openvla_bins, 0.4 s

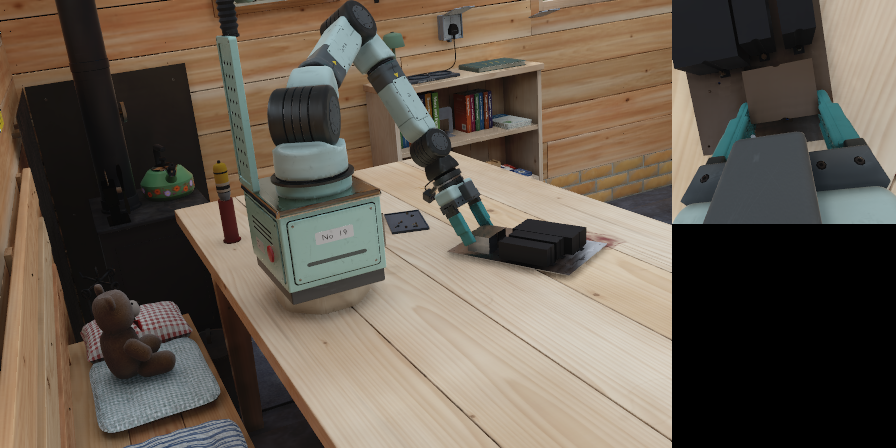R 323 21 1610, 48 88 -6, -66 32 -68, 73. Camera 622, -11 -94 -33

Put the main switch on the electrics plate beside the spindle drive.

127 126 129 129 127 129 239
